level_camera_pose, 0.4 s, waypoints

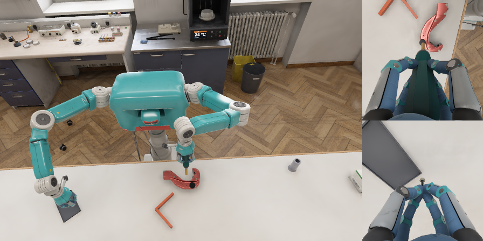R -602 1073 404, 14 99 -3, 76 -12 -64, 0, tips 0 -5 123, 6 0 123, 0 6 123, -6 0 123. L -9 843 521, 1 100 -2, -75 2 66, 23, tips 0 19 122, 18 0 123, 0 -18 122, -19 0 122. Base. Camera 1930, -3 74 67, 100 4 0
R349768351514599497576488436000t500500500i500500500m500500500r500500500 L498711380501600498425502566023t500500500i500500500m500500500r500500500 B500500500

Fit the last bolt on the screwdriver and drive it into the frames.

R363768355529596494593471480000t500513492i481500487m500480486r520500486 L498710380501600498425502566008t500483491i473502484m499527482r527502484
